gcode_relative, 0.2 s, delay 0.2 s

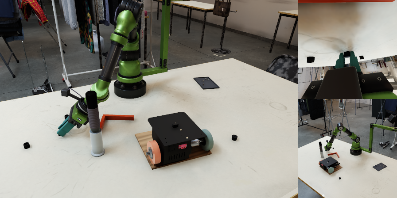R 224 -380 20, -23 -67 -71, 95 -31 0, 18. Camera 999 -427 557, -77 42 -49, 47 88 2

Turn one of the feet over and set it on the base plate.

G91 G1 X2.4 Y5.0 Z7.4 A0.3 B0.4 C0.0 S0.0
